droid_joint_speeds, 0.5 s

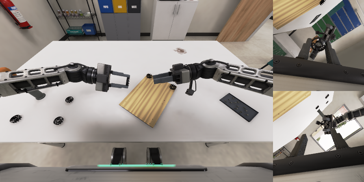R joints 69 61 -88 105 -22 44 118, 410 -88 158, -1 97 -25, -85 13 50, 63. L joints 73 57 -94 109 -18 35 33, 397 44 156, 0 -97 -23, 63 -18 76, 37. Torso joints 341. Base. Head 0 52. Camera 115 0 447, 62 0 -79, 0 -100 0

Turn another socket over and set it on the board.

[-0.28, -0.20, 0.12, -0.11, 0.52, -0.01, 0.04, 0.43, -0.33, -0.27, 0.24, -0.20, 0.40, 0.03, -0.12, 0.75, 0.000, 0.000, 0.000, 0.000, 0.00, 0.00]
